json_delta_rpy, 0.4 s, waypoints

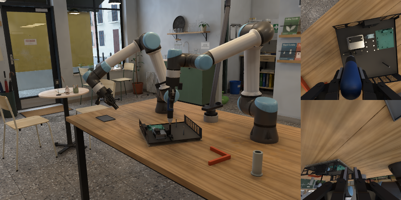R 526 -405 135, -42 50 -76, -77 -64 0, 12. L 451 77 221, 6 -5 -100, -61 -79 0, 32. Camera 1423 1109 567, -61 -76 -22, -78 63 -3

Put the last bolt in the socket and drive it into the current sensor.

{"left": {"position": {"x": 0.0, "y": 0.1, "z": 1.0}, "rotation": {"roll": 0.0, "pitch": -0.1, "yaw": 0.0}, "grip": 0.00}}
